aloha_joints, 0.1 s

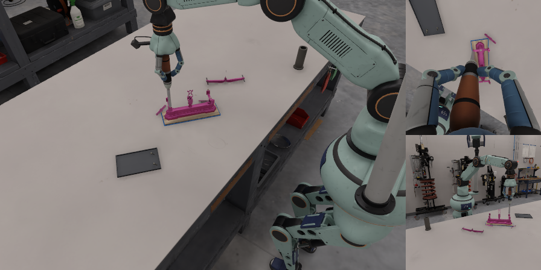R joints -15 43 54 -1 75 91, 605 171 230, -2 2 -100, 25 -97 -3, 22, tips 0 -25 145, 15 7 144, -14 6 144. Torso joints 253. Base. Camera -13 787 836, 42 -55 -73, -80 -60 -1
[-0.265, 0.756, 0.934, -0.017, 1.311, 1.587, 0.15, 0.000, -0.025, 0.145, 0.015, 0.007, 0.144, -0.014, 0.006, 0.144, 0.253, 0.000, 0.000, 0.000]

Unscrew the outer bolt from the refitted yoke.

[-0.269, 0.769, 0.906, -0.025, 1.335, 1.209, 0.05, -0.001, 0.005, 0.128, -0.008, -0.012, 0.125, 0.009, -0.015, 0.124, 0.253, 0.000, 0.000, 0.000]
